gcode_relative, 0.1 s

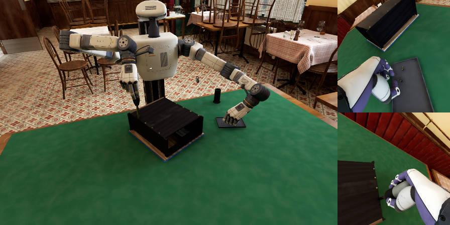R 549 -211 1017, -2 6 -100, 97 -24 -3, 25, tips 15 24 124, 23 61 125, 7 65 125, -11 44 56, -22 41 51. L 617 271 781, -16 0 -99, -2 100 0, 5, tips 18 -33 106, 18 -62 108, 6 -44 74, -10 -40 66, -21 -39 60. Base. Camera 1362 -283 1441, -81 22 -55, 29 96 -4

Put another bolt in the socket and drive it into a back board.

T1 G91 G1 X0.1 Y-0.4 Z-1.2 A0.0 B-0.1 C-0.2 S9.5
T2 G91 G1 X0.0 Y0.0 Z0.0 A0.0 B0.0 C0.0 S5.4
